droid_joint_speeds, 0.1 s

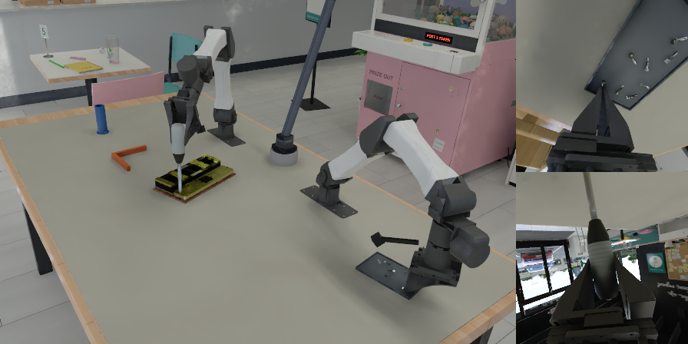R joints 43 11 96 14 91 0, 432 48 191, 64 58 -50, -68 73 -1, 37. L joints -77 45 65 69 90 42, 187 706 15, 0 0 -100, -88 -48 0, 2. Camera 965 1171 723, -52 -72 -45, -82 58 3

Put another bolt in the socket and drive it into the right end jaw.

[0.00, 0.02, 0.00, -0.01, 0.00, 0.00, 0.64, 0.00, 0.00, 0.00, 0.01, 0.00, 0.00, 1.00]
